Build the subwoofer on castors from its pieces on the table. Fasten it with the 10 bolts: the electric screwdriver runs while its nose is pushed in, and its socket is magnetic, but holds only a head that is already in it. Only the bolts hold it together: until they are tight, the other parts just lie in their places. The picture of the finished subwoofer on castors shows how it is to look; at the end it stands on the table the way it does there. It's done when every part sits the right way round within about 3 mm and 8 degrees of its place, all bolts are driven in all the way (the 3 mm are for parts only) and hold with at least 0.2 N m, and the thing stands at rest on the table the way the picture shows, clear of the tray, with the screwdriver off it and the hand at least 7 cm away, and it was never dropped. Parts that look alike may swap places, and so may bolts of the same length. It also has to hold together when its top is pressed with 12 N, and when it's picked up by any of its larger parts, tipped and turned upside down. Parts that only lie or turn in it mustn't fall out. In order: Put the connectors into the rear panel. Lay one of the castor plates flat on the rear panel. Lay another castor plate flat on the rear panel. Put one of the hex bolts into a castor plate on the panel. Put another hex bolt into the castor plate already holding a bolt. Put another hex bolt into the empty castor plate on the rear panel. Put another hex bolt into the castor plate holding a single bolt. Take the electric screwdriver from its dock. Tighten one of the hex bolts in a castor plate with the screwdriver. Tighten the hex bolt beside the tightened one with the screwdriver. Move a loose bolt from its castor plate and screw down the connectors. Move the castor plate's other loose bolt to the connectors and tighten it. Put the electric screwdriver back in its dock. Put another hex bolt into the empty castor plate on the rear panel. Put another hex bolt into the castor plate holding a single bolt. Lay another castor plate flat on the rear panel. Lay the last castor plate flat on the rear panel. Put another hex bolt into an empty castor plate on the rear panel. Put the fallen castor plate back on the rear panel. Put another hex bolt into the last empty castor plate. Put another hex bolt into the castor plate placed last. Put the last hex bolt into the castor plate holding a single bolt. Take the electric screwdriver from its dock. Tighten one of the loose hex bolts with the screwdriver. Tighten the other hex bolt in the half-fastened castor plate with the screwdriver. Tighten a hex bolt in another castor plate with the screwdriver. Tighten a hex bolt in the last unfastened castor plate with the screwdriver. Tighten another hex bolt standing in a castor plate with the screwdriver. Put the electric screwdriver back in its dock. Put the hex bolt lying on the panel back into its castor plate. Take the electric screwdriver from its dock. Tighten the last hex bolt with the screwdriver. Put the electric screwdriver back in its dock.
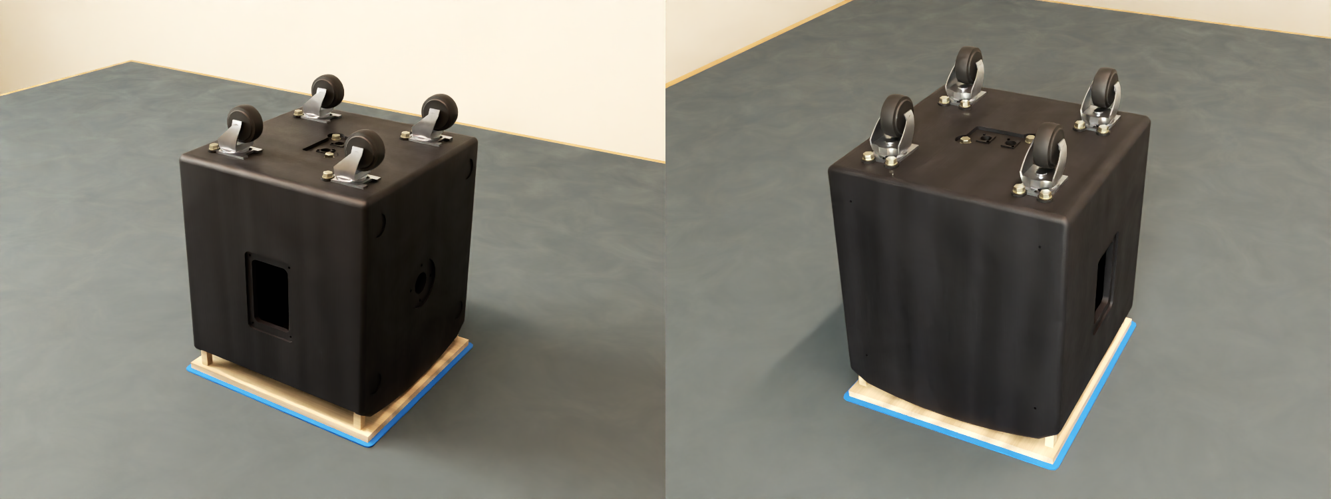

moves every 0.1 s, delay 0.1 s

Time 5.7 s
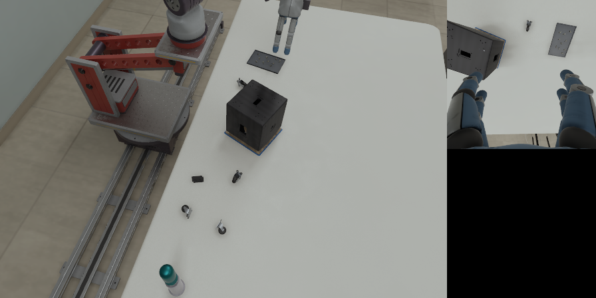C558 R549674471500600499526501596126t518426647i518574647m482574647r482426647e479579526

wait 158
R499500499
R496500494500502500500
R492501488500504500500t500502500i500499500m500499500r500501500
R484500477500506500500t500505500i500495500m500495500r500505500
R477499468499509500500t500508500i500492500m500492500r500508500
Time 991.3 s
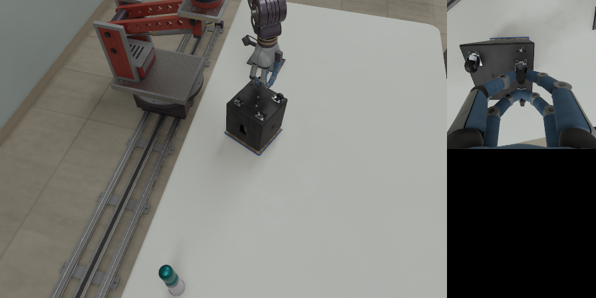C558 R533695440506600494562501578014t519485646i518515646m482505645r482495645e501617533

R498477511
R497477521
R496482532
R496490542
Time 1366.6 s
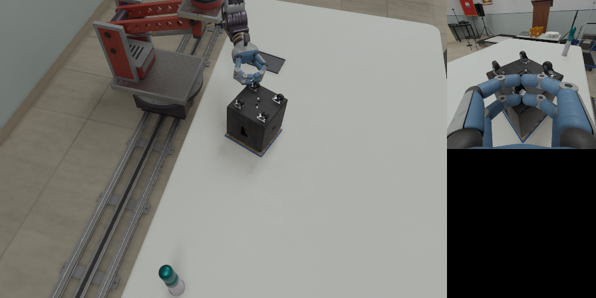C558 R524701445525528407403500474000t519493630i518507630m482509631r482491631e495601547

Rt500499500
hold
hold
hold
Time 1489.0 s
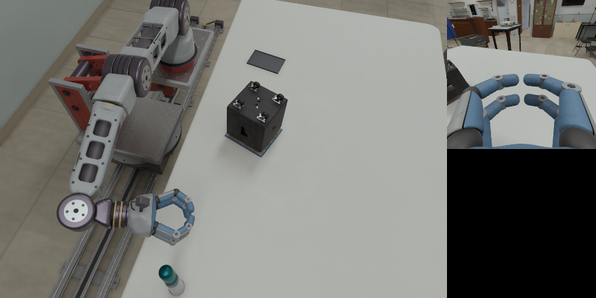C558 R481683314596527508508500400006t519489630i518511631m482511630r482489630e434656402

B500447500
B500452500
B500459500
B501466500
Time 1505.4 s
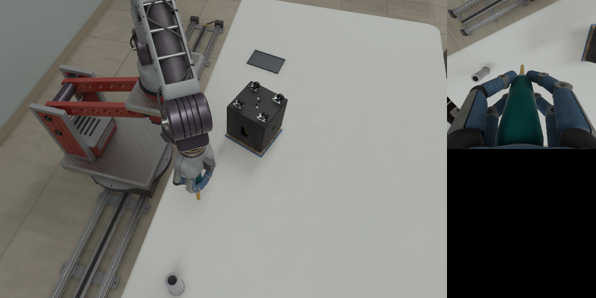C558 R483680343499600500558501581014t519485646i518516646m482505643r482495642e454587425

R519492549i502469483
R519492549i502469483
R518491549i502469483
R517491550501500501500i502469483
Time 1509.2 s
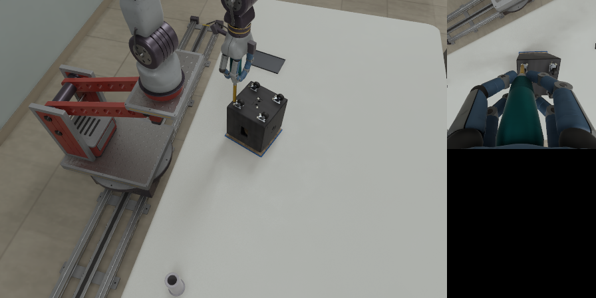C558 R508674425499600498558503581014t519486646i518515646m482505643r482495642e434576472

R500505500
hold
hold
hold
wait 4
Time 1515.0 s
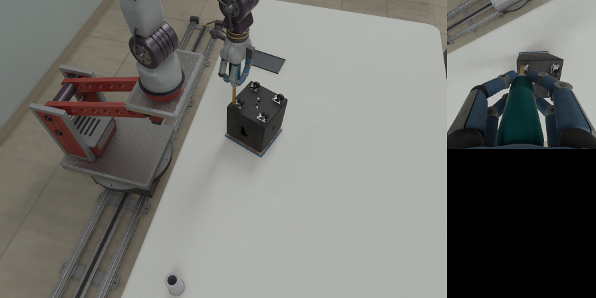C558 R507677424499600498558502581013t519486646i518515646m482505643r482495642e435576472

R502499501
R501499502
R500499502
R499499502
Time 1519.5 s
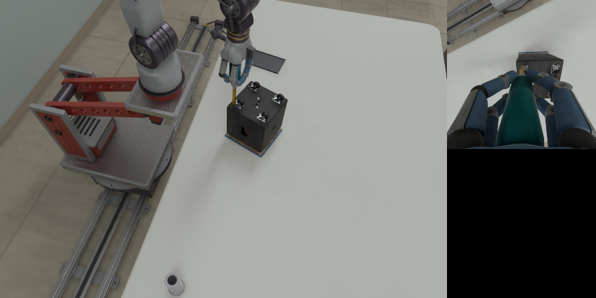C558 R508678425499600498558503581013t519486646i518515646m482505643r482495642e435576472

Ri501469483
Ri501470483
Ri501470483
Ri501470483
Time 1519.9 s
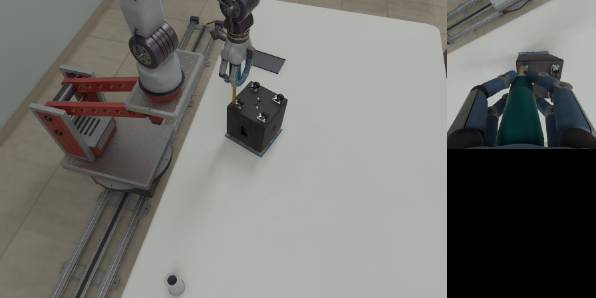C558 R508678425499600498558502581013t519486646i518515646m482505643r482495642e435576472

R500503500i501470483
Ri501470484
Ri501470484
Ri501470483
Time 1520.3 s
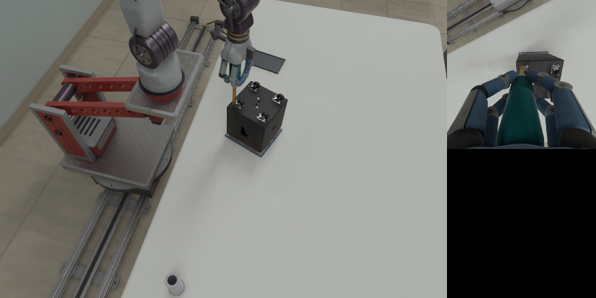C558 R508678425499600498558502581013t519486646i518515646m482505643r482495642e435576472

R500503500i501470483
Ri501470483
Ri501470484
Ri501470484
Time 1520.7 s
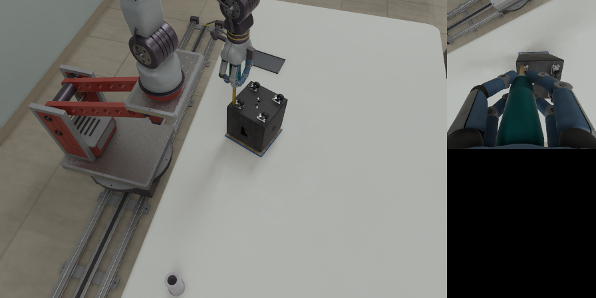C558 R508678425499600498558502581013t519486646i518515646m482505643r482495642e436576472

R500503500i501470484
Ri501470483
Ri501470483
Ri501470484
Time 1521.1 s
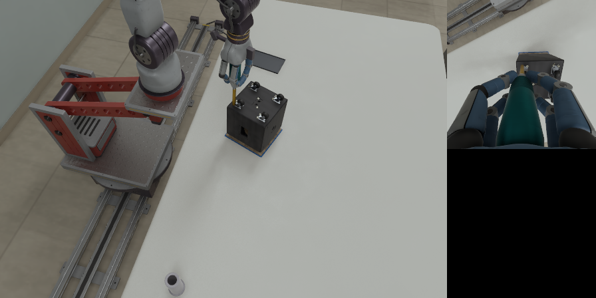C558 R508678425499600498558502581013t519486646i518515646m482505643r482495642e436576472

Ri501470484
R500503500i501470484
Ri501470484
Ri501470484
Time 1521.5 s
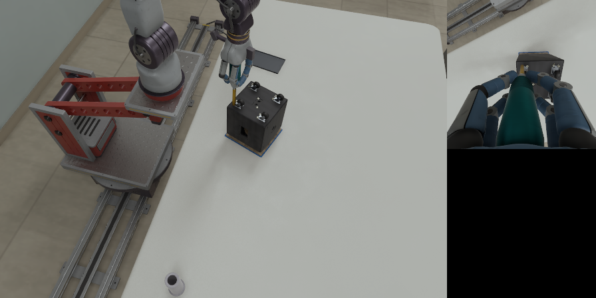C558 R508678425499600498558502581013t519486646i518515646m482505643r482495642e436576471

Ri501470484
Ri501470484
Ri501470484
R500503500i501471484m500478487
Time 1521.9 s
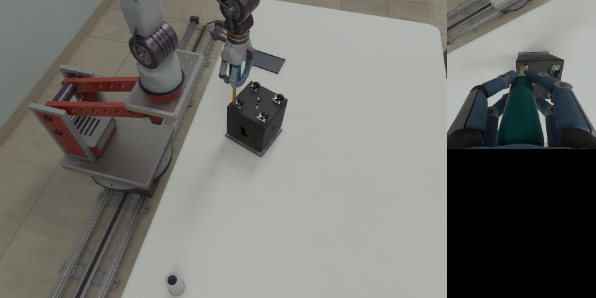C558 R508679425499600498558502582013t519486646i518514646m482506643r482495642e436576471

Ri501471484
Rt499521489i501471484m500479487r500520488
Ri501471485
Ri501471485m500479488
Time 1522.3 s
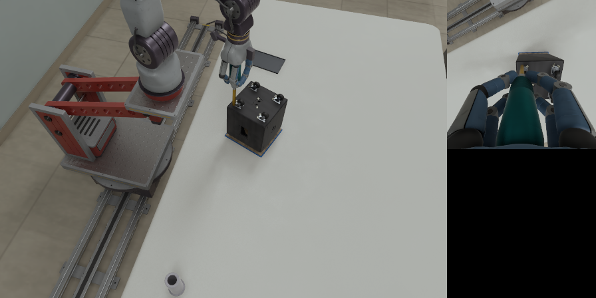C558 R508679425499600498558502581012t519486646i518514645m482506643r482495642e436576471

Ri501471485
Ri501471485
Ri501471485
Ri501471485
R500501500i501471485
R500498500i502471485
R501491502i502472485
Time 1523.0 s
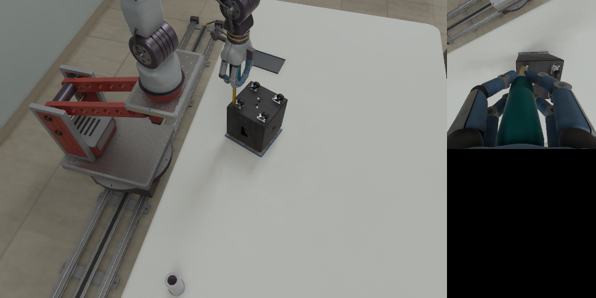C558 R508678425499600498558502581012t519486646i518514646m482505643r482495642e436576471

R503484504i502472485
R505478504500500500500i502472485m500480488
R507477503t499520490i502471485r500520489
R507480503i502472485
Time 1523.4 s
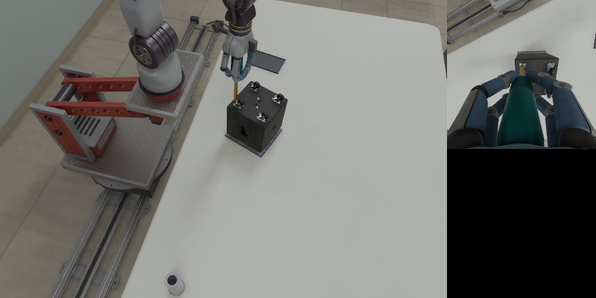C558 R509672426499600498558503581012t520486646i518515646m482505643r482495642e434576472

R507486503i502472485
R505492502t498520490i502472485
Ri502472485
Ri502472485
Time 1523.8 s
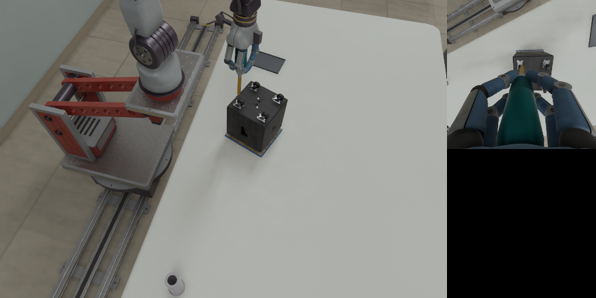C558 R511667427499600498558503581012t520486646i518515646m482505643r482495642e434576472

Ri502472485
Ri502472485
Ri502472485r501519488
Ri502472486m500481489r501519489
Ri502472486
Ri502472485
Ri502472485
Ri502472485r501519489
Ri502472485r501519489
Ri502472485r501519489
Ri502472485
Ri502472485
R500500500t499520490
R499504501
R497508502
R496511503
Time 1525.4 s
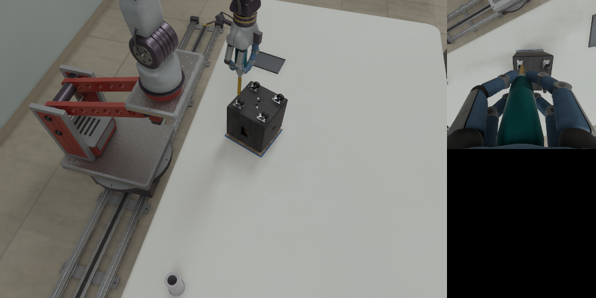C558 R511668427499600498558502581012t520486646i518515646m482505643r482495642e434576472

R497511502500500499500
R498511501
R499510501
R500508500
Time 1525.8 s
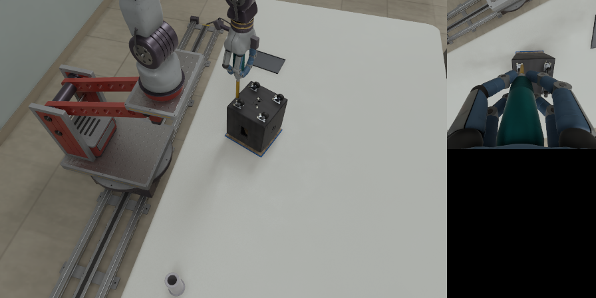C558 R510673428500600498558502581012t520486646i518515646m482505643r482495642e433576472

R500506500
hold
hold
R500499500
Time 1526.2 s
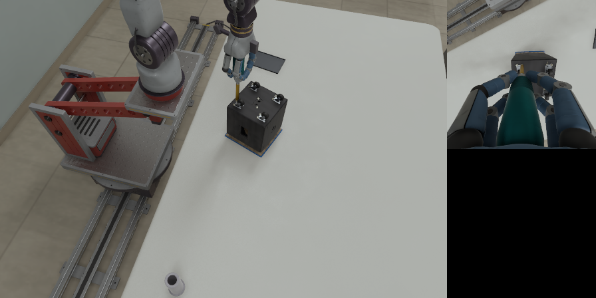C558 R510676428500600498558502581012t520486646i518515646m482505643r482495642e434576472

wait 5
R499500500
R499501500
R499502500
hold
R499500500
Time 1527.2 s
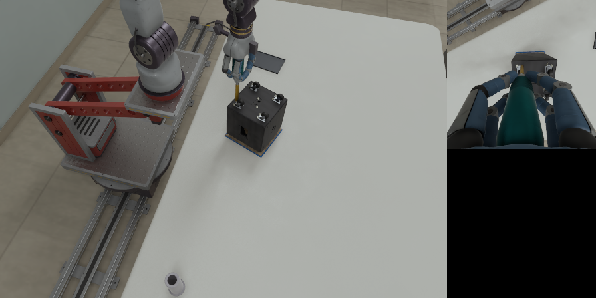C558 R510676428500600498558502581012t520486646i518515646m482505643r482495642e435576472

R499499499
R498500499
R500500499
R501499499t499519491
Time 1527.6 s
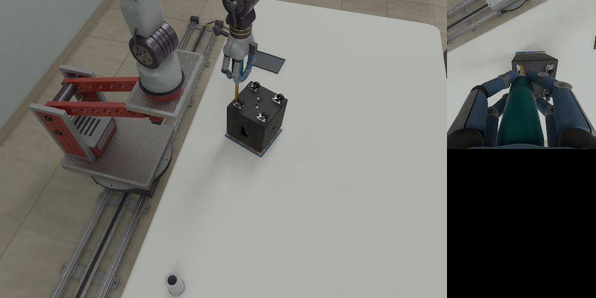C558 R509677428500600498558502581012t520487646i518515646m482506643r482495642e434576472

R502499499r500518490
R502498500
R501498501
R500499502t498518491i500473486m500482490
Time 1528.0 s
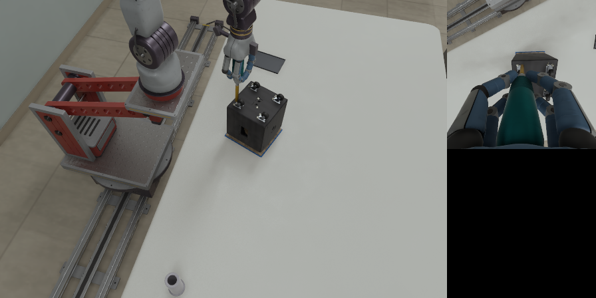C558 R510677428500600498558502581012t520487646i518515646m482505643r482495642e435576472

R499499502r500517490
R498499501i500474486m500483490
Rr500517491
Ri500474487
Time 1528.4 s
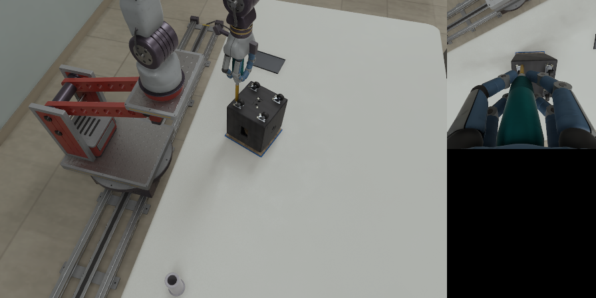C558 R510676428500600498558502581012t520487646i518515646m482506643r482495642e434576472

R499500499
R499500498
R500500498
R501500499r500516491
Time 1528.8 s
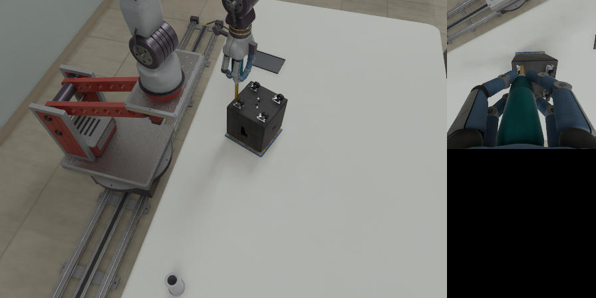C558 R509677428500600498558502581012t520487646i518515646m482506643r482495642e434576472

R502499500t499517491
hold
R501499501t499518491
Ri500474486
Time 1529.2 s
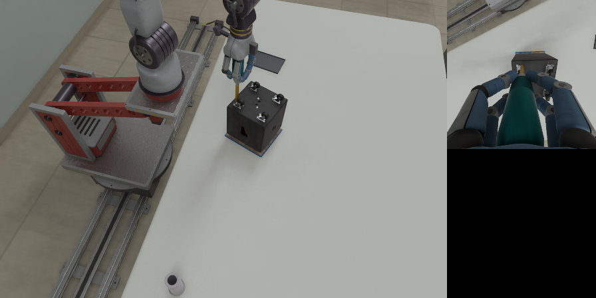C558 R510677428500600498558502581012t520487646i518515646m482505643r482495642e435576472

R500500501r500517490
R499500501
R499499500r500517491
hold
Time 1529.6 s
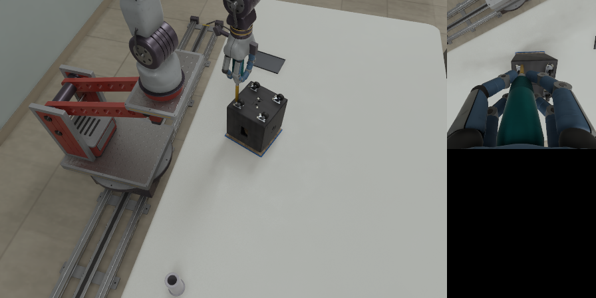C558 R510677428500600498558502581012t520487646i518515646m482505643r482495642e435576472

hold
Ri500474487
hold
hold
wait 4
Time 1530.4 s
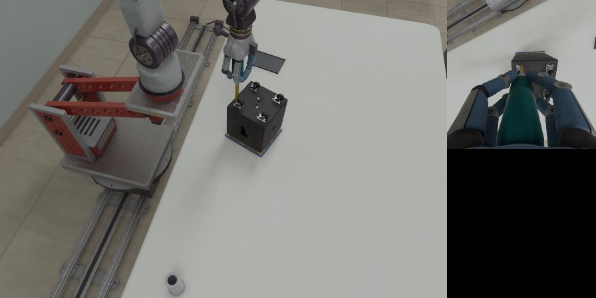C558 R510677428500600498558502581012t520487646i518515646m482505643r482495643e435576472

hold
R500499499
hold
hold
R500500500
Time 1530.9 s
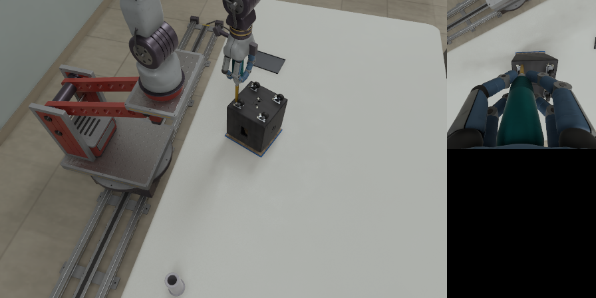C558 R510677428500600498558502581012t520487646i518515646m482505643r482495643e435576472

R500501500
hold
R500502500
hold
R500502499
R500502499
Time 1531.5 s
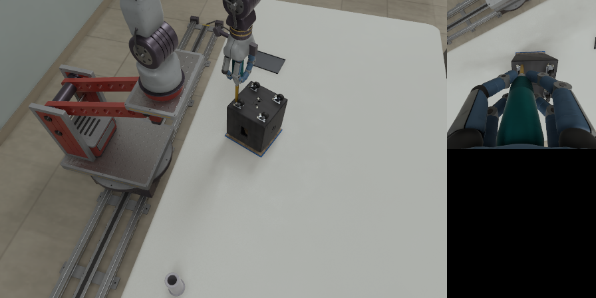C558 R510677428500600498558502581012t520487646i518515646m482505643r482495643e435576472

hold
R500502500499500500500
hold
hold
hold
